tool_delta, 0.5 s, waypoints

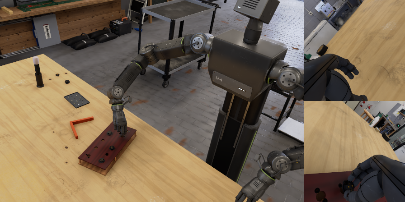R -76 954 1078, 1 100 -3, 33 -4 -94, 16, tips 12 23 104, 20 52 105, 5 51 105, -8 34 51, -18 34 46. L 420 885 652, 0 100 0, 85 0 53, 42, tips 12 -12 104, 20 -67 106, 5 -67 105, -8 -34 55, -17 -33 50. Base. Camera 1787, 4 57 82, 100 -8 0

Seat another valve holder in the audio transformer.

R500501512500499499485t501504499i500497499m500499500r500501499l500500500 L500500500500500500499t501500500m500500501r500500500l500500500 B500500500
